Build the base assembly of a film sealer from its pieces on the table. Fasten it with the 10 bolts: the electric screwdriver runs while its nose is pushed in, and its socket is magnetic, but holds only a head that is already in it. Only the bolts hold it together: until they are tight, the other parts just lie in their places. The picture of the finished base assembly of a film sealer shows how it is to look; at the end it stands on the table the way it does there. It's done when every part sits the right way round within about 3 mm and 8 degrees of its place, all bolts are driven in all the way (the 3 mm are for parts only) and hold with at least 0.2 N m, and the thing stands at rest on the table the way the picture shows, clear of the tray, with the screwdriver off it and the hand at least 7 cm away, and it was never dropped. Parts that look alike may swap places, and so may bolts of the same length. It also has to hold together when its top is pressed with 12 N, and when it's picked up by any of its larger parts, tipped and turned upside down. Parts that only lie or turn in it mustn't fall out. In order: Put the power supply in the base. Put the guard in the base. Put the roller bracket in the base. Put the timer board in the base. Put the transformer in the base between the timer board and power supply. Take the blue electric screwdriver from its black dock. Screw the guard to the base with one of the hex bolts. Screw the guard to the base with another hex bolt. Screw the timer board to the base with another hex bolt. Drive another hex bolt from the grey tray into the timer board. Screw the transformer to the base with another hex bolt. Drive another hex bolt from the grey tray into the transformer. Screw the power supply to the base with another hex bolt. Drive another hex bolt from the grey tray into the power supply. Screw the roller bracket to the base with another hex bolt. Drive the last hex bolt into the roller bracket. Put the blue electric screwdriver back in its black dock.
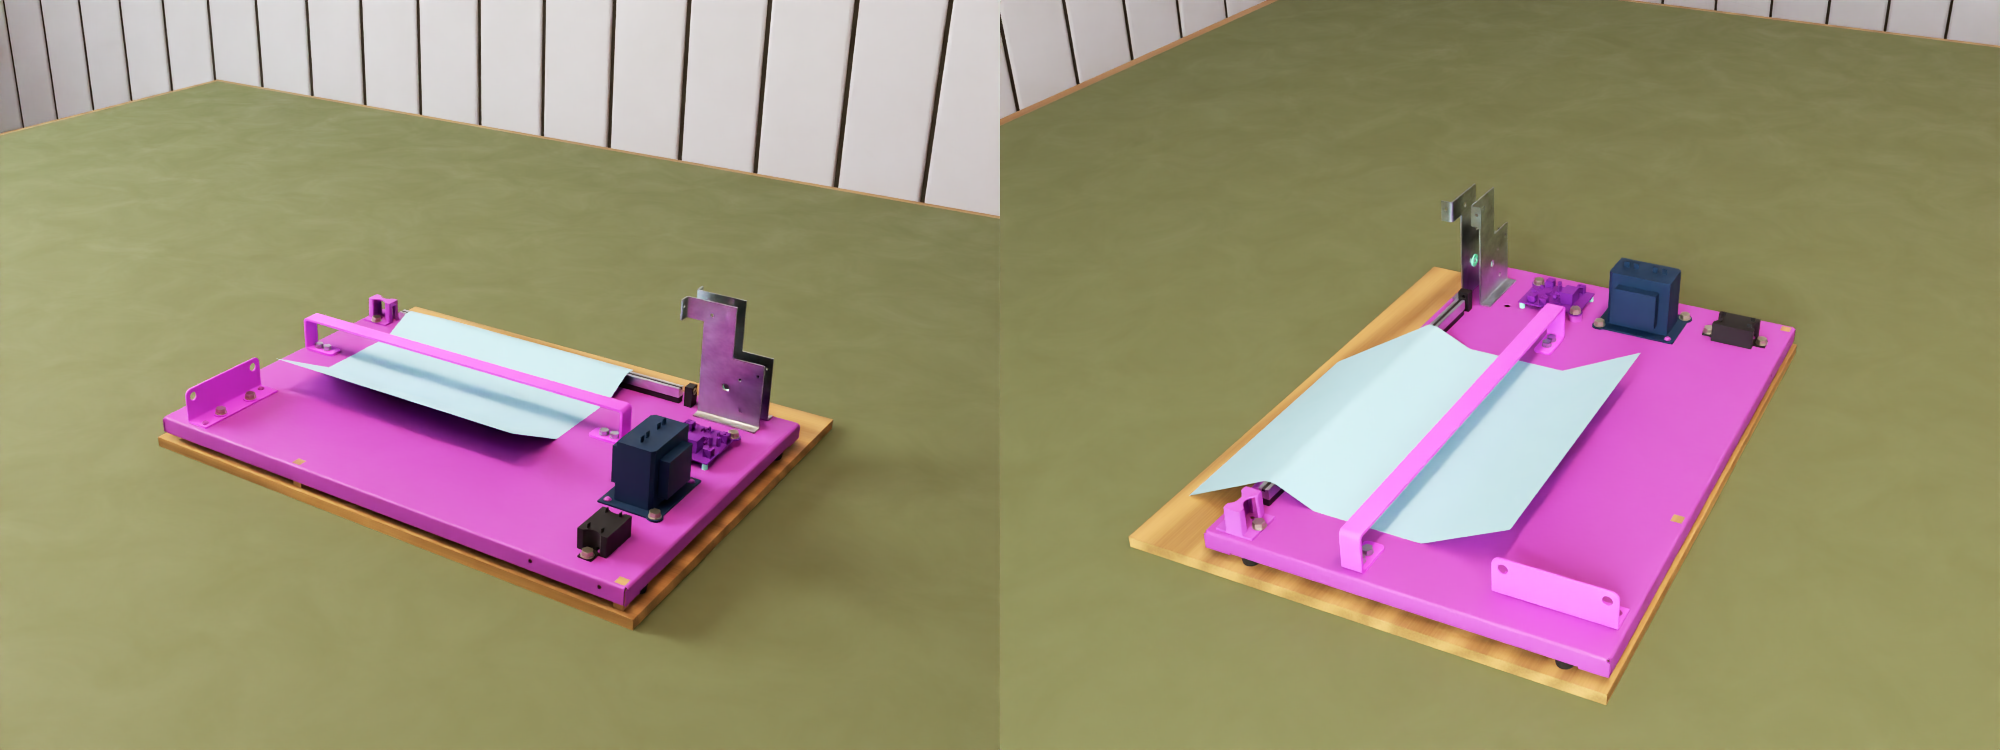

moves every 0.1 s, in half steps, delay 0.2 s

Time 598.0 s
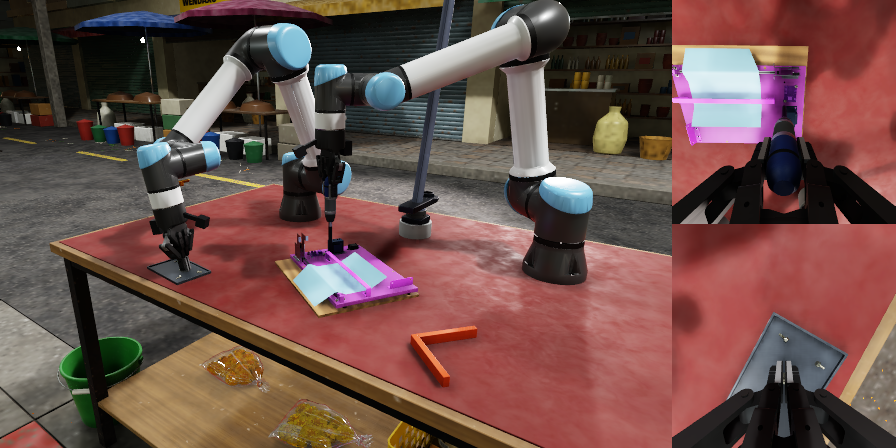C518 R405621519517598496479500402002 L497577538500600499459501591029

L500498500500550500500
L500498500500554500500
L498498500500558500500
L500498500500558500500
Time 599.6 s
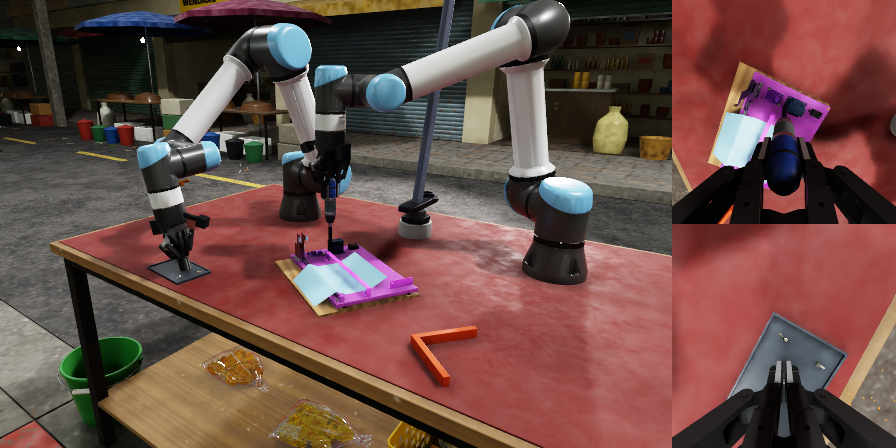C518 R405621519517598496479500402002 L497578537499600500565500576029

hold
hold
hold
hold
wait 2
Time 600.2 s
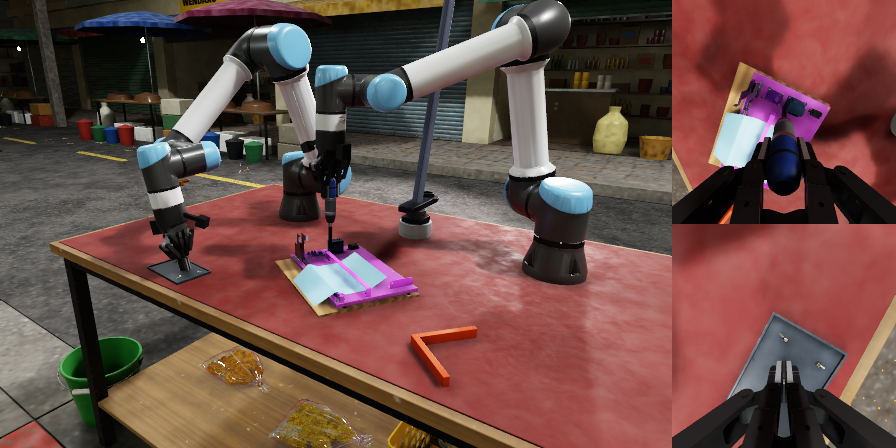C518 R405621519517598496479500402002 L497577537499600500566500576029

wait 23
R500500500 L500502500
R500494500 L500496498
R500484500 L500494498500496500500
R500476500 L500494500500494500500
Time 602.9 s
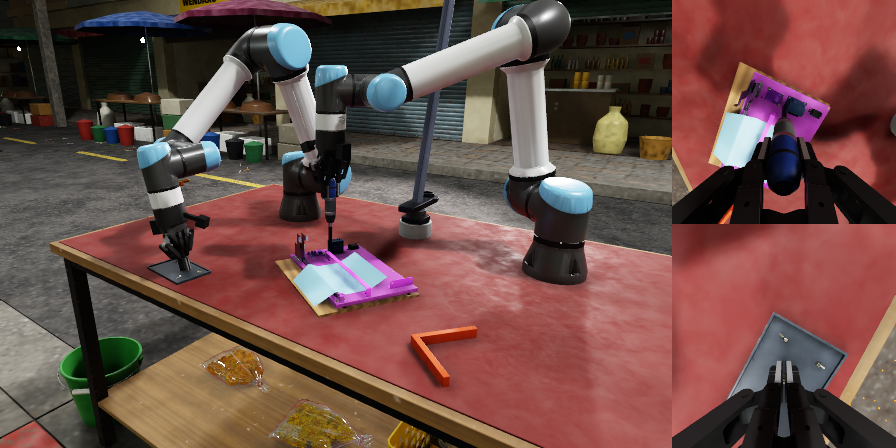C518 R405621519517598497479500402002 L497577537499600500566500576029

R502470502502512496500 L500492502498490500500
R503468504505530489500 L500490500498488500500
R507468507508544483500 L500490498500492500500
R513472510511552479500 L498488500
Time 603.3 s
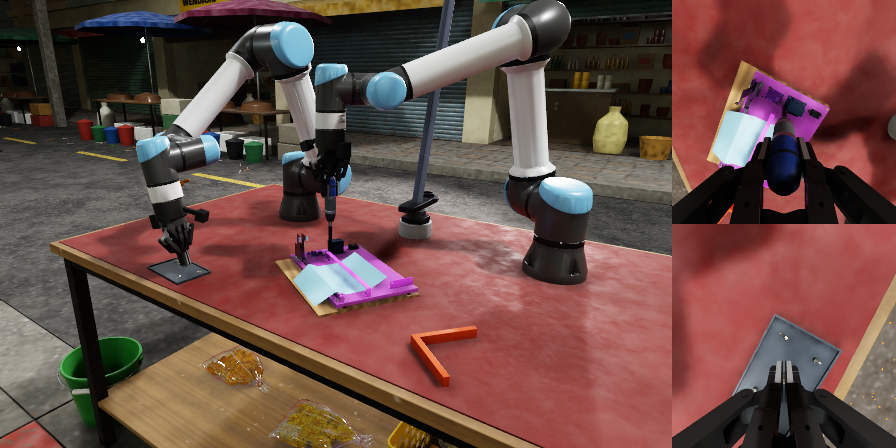C518 R406616519518598497476501403002 L497576537499600500562501578029

R518474514513556477500 L498482500
R520480515515558476500 L498480498
R522480515517558476500 L498476498
R524482517519556476500 L498474500
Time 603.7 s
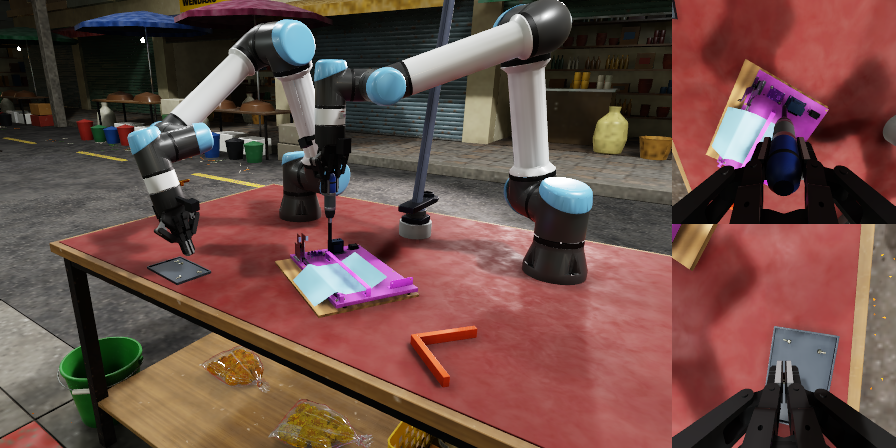C518 R408610521530595495443514419002 L497574537499600500559501580029

R524482517519556474500 L498476502
R524484517522556473500 L500482500
R524486515521554475500 L500488500
R526488515523554475500 L502494500
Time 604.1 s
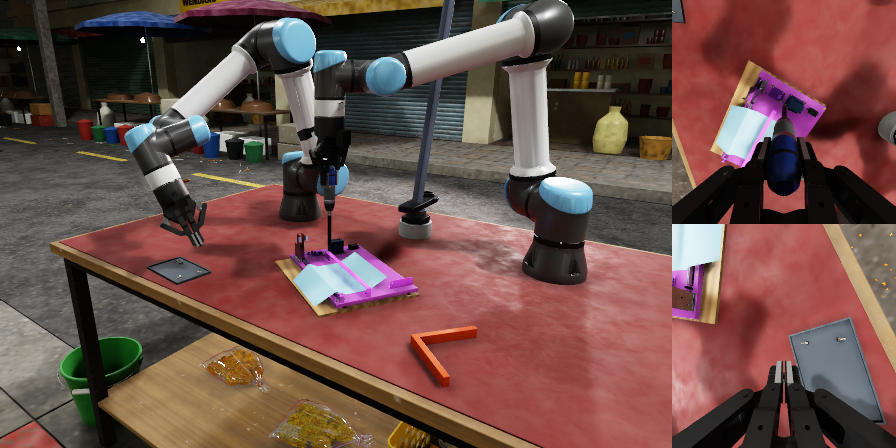C518 R414606525544589491418535454002 L496569537499600500559501580029

R526488515526554473500
R528488516528554471500
R526490513528552471500
R528492514528550469500
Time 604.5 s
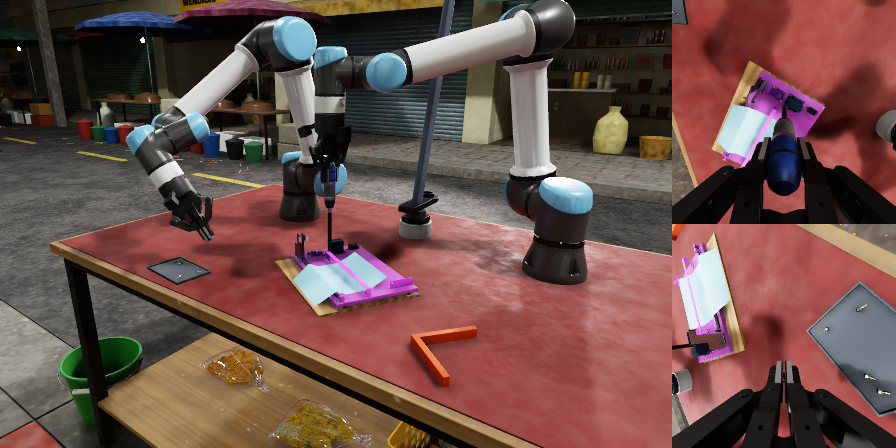C518 R420603528556582485417556498002 L497567537499600500559501580029

R528492516530550470500
R526492515530550470500
R526494513530548468500
R526496515532548468500
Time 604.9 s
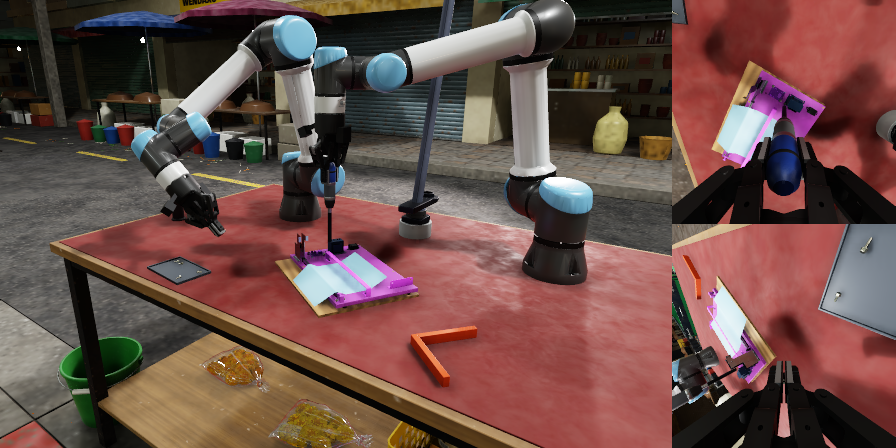C518 R426601532565572478439568542002 L497567537499600500559501580029

R528494518535546466500
R528494518535546464500
R526498515533544464500
R528498516533542464500
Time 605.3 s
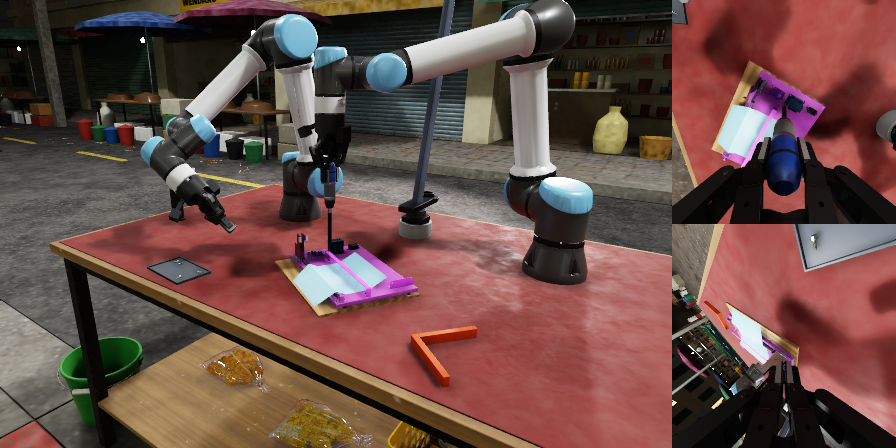C518 R432599535572562469478563574002 L497567537499600500559501580029

R528498514535542464500
R529500510535542462500
R529504508535540460500
R531506508536538458500
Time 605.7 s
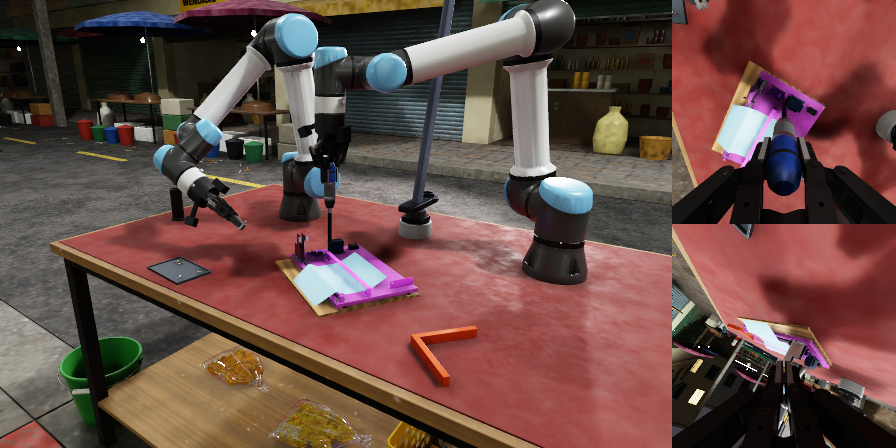C518 R438599538575551459521541589002 L497567537499600500559501580029

R528508506529532465500
R524510501519520476500
R518508498512510487500
R512506498
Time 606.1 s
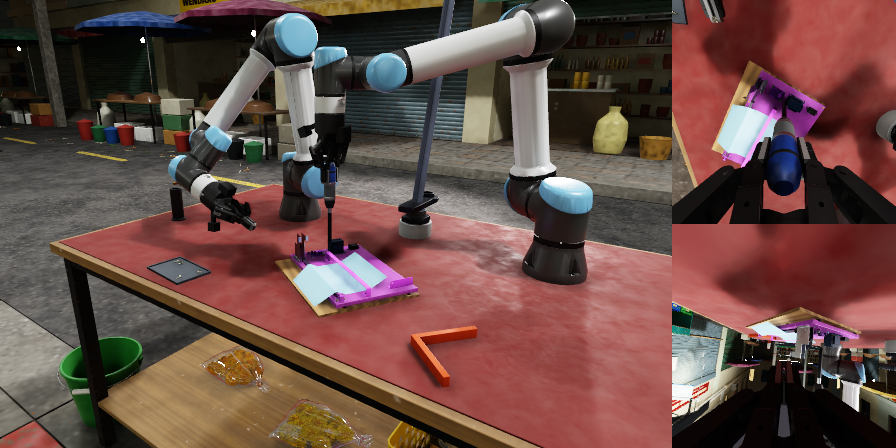C518 R445600540576541449553508584002 L497567537499600500559501580029

hold
R502502498
hold
hold
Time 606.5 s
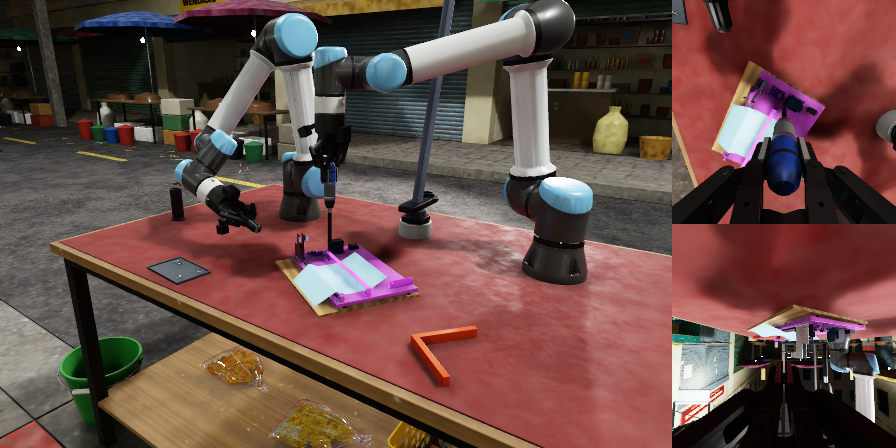C518 R447601540575539447557500582002 L497567537499600500559501580029

hold
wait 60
L498496500
L498490500
L498480500
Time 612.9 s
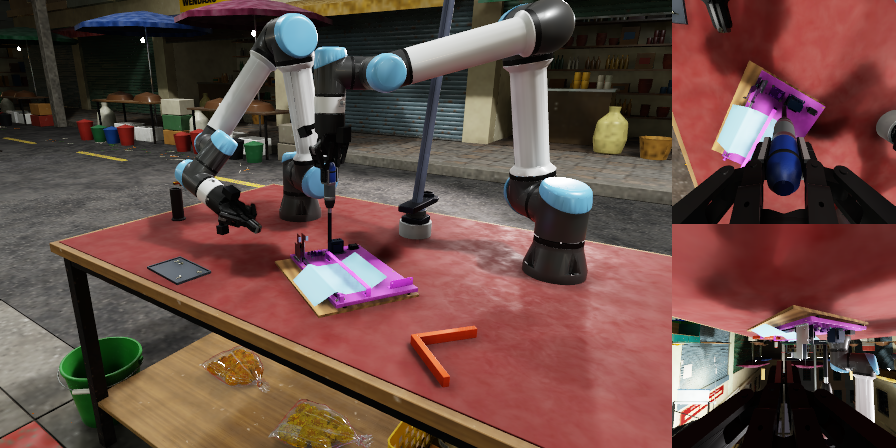C518 R448602539575539447557500582002 L497567537499600500559501580029

L492464499500496500500
L480448497500492500500
L460440499500488500500
L441440501500482500500
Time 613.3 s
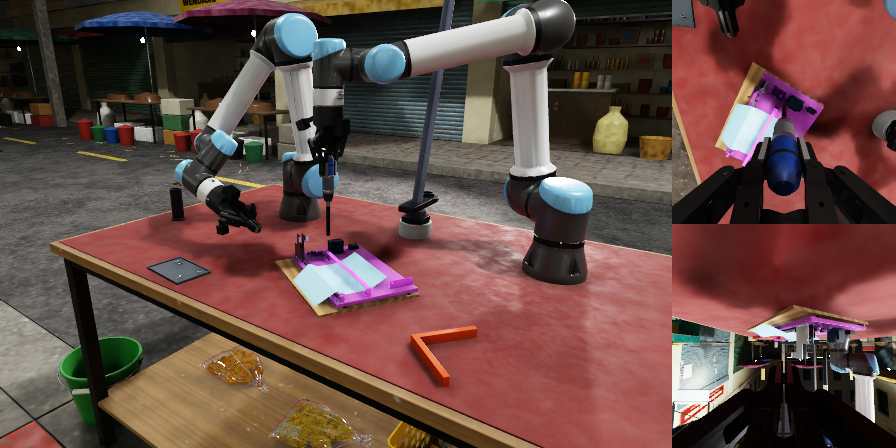C518 R448602539575539447557500582002 L495562537499600500558501582029

L427448503500478500500
L417458503502476500500
L411468501502476500500
L407474498500476500500
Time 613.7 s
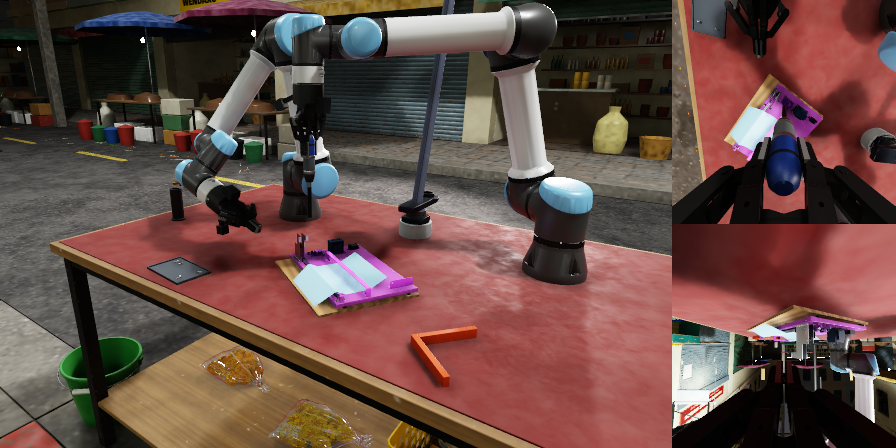C518 R448602539575539447557500582002 L482550537500600499545501589029

L407482502500476500500
L409494504502478502500
L421508502502482502500
L442516499500486502500
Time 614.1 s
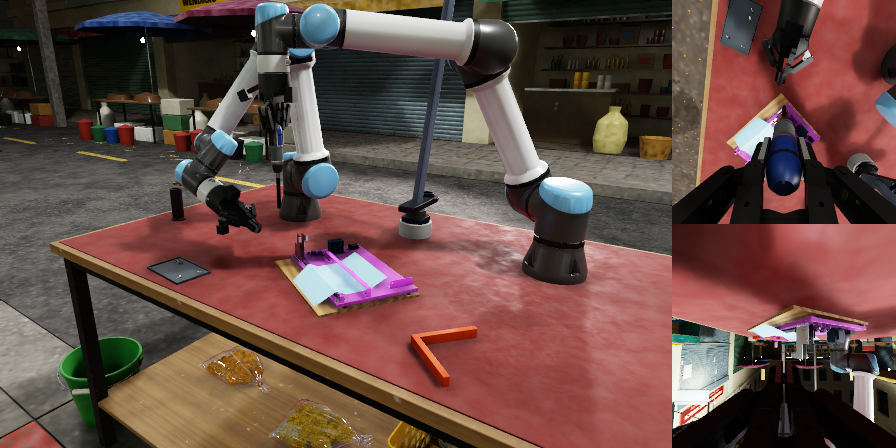C518 R448602539575539447557500582002 L461545538500600499528501596029

L466520500500492502500
L484516500
L494508499
L500502498500500500500
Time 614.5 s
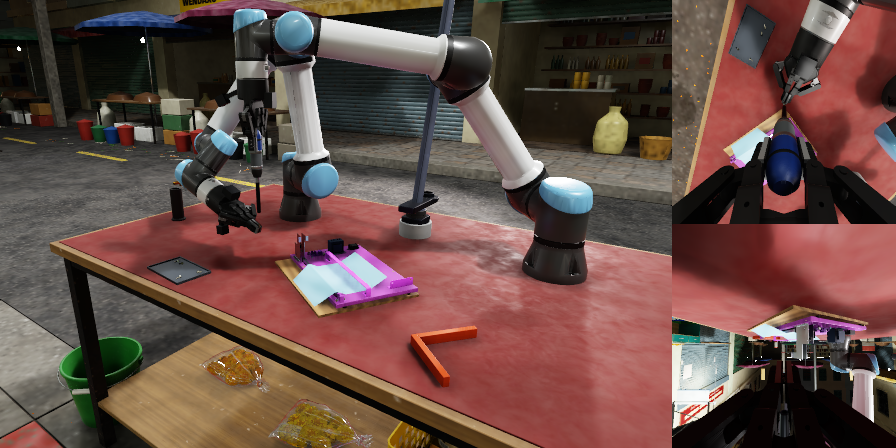C518 R448602539575539447557500582002 L450548538499600500520500598029

hold
hold
L500498500
hold
hold
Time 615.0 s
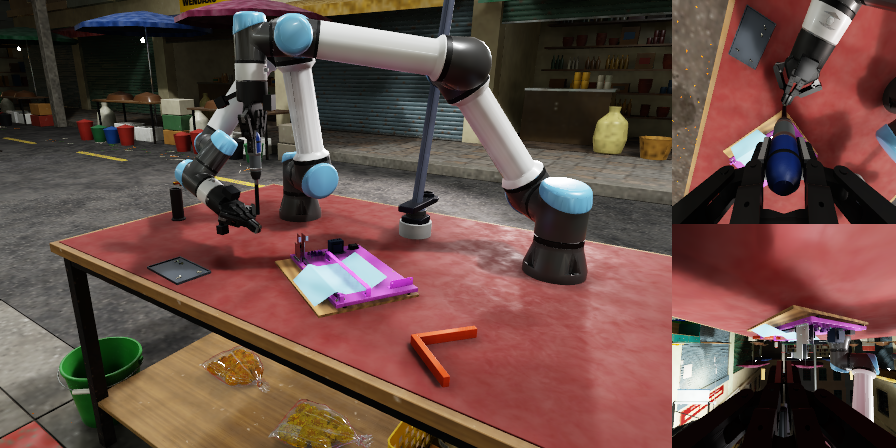C518 R448602539575539447557500582002 L450549537499600500520500598029

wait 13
L498502502
L498508502
L502512500
L504514501
L502516500
L502516500
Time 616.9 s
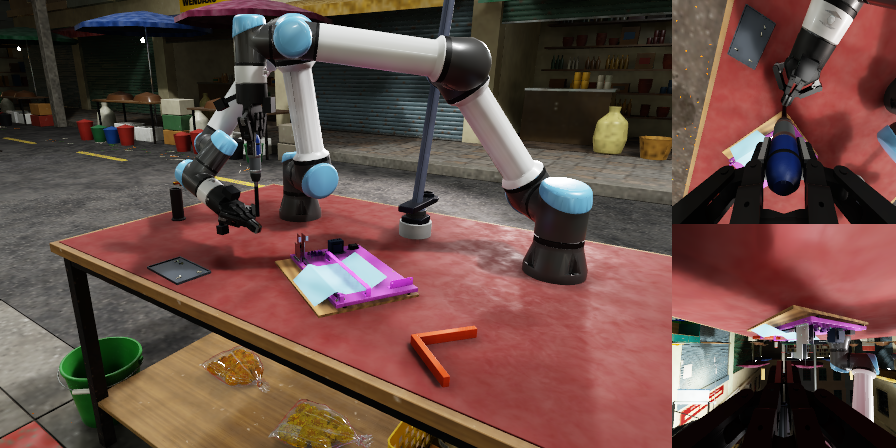C518 R448602539575539447557500582002 L450551538499600500520500598029

L502512500
R500498500 L500506500
L500502500
L502500500
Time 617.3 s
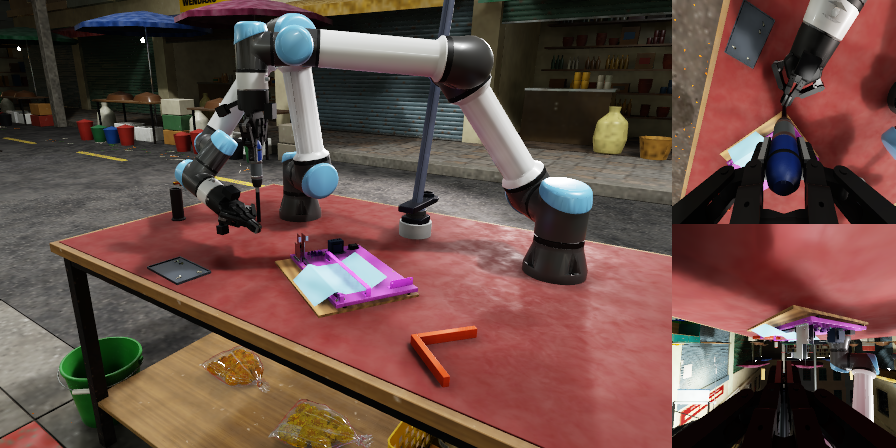C518 R448602539575539447557500582002 L450554538499600500520500598029

L502500500
hold
hold
hold
